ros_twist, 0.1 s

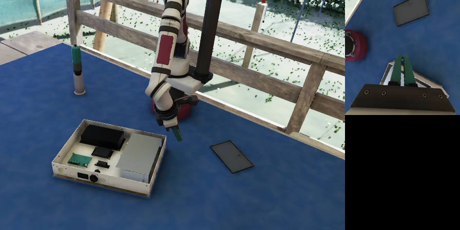R 260 189 117, -44 11 -89, 72 64 -28, 6. Camera 969 546 768, -71 -39 -58, -54 84 9

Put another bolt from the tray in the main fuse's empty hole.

twist: {linear: {x: 0.133, y: -0.161, z: 0.013}, angular: {x: -0.48, y: -0.42, z: -0.12}}
gripper: {position: 0.000}
